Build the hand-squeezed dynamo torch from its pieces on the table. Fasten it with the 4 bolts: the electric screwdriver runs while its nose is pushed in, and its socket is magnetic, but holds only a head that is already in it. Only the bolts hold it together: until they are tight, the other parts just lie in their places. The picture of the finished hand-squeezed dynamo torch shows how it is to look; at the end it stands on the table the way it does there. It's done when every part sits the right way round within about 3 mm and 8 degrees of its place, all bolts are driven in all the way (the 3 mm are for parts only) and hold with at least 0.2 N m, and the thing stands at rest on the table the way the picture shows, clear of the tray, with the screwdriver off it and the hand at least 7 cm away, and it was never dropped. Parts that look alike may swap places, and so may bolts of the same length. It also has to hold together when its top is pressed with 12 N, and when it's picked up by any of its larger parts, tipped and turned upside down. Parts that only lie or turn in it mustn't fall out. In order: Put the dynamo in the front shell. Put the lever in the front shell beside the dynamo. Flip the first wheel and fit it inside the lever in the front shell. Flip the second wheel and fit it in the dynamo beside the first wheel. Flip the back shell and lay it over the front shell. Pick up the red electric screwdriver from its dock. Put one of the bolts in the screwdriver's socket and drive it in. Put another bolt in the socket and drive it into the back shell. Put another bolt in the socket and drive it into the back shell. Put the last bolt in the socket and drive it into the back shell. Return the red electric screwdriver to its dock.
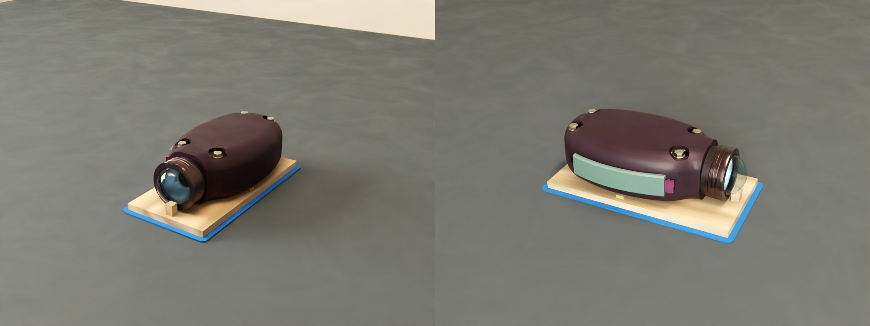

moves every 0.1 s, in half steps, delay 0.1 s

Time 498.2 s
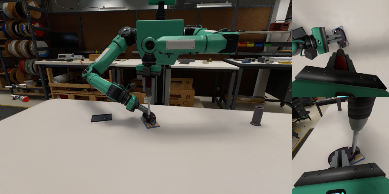C519 R506592444585553500500500400010e405555520 L504559433500600500596500472030e596502445

L500504502
L502508504
L502508502
L502506502
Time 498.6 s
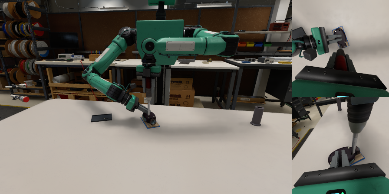C519 R506592444585553500500500400010e405555520 L504560434500600500596500472030e596504445

hold
L502500502
L502500500
L502500500
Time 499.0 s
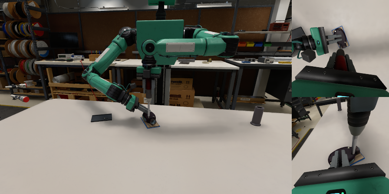C519 R506592444585553500500500400010e405555520 L504561434500600500596500472030e596504445

L502500502
L502500502
L502500502
L502496502
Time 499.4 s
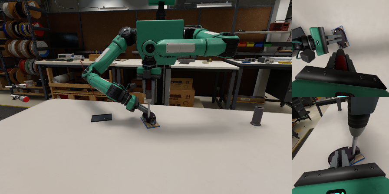C519 R506592444585553500500500400010e405555520 L504562434500600500596500472030e596505445

hold
hold
hold
hold
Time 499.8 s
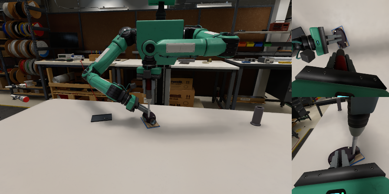C519 R506592444585552500500500400010e405555520 L504562434500600500596500472030e596505445

hold
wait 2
L500500502
L500506502
L502510502
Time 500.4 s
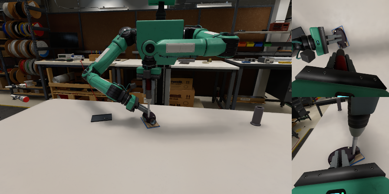C519 R506592444585553500500500400010e405555520 L504562434500600500596500472030e596505445

L502512502
hold
hold
L502508502
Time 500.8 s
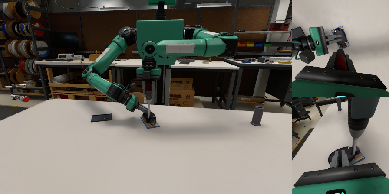C519 R506592444585553500500500400010e405555520 L504563434500600500596500472030e596505445

hold
L502508502
L502508502
L502510502
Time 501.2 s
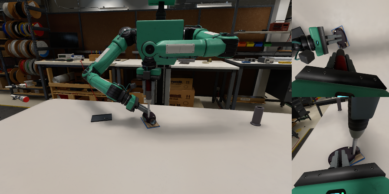C519 R506592444585553500500500400010e405555520 L504563434500600500596500472030e596505445

hold
hold
hold
hold
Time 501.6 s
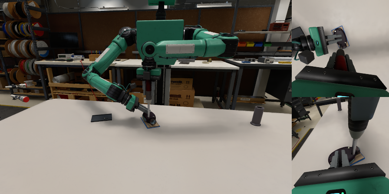C519 R506592444585553500500500400010e405555520 L504563434500600500596500472030e596505445

L502508502
hold
L502510502
hold
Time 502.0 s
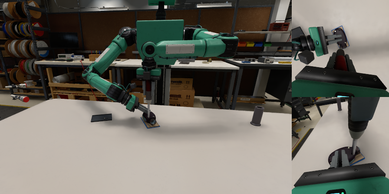C519 R506592444585553500500500400010e405555520 L504564434500600500596500472030e596505445

L502508502
hold
L502508502
hold
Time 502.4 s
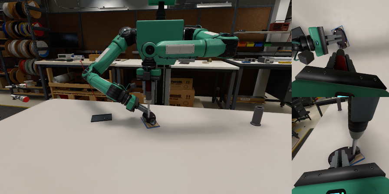C519 R506592444585553500500500400010e405555520 L504564434500600500596500472030e596505445

L502510502
hold
hold
hold
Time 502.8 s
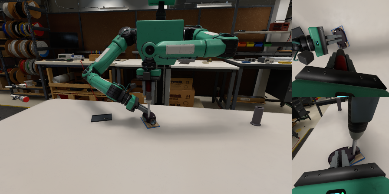C519 R506592444585553500500500400010e405555520 L504564434500600500596500472030e596506445

hold
hold
hold
L502510502
